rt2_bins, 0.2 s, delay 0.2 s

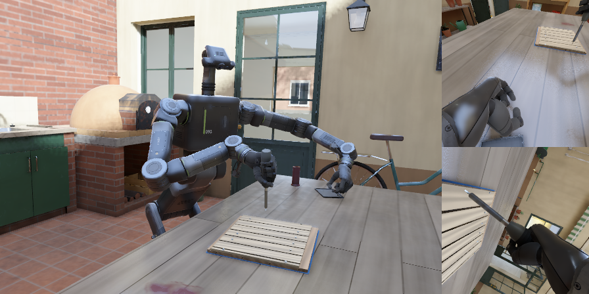R 553 -137 936, 75 -57 -35, 59 81 -6, 0, tips 36 63 102, 20 36 69, 5 35 70, -9 31 65, -22 30 62. L 466 366 808, -38 -45 -81, -88 45 16, 7, tips 17 -31 106, 18 -63 108, 7 -43 74, -10 -41 65, -21 -38 59. Base. Camera 1284 -923 1198, -77 62 -14, 62 78 3

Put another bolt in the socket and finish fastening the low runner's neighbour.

0 122 114 127 115 118 126 255 128 128 128 128 128 128 128 128 128 128 128 128 128 128 128 124 160 122 141 99 96 236 128 128 128 128 128 128 128 128 128 128 128 128 128 128 128 128 128 128
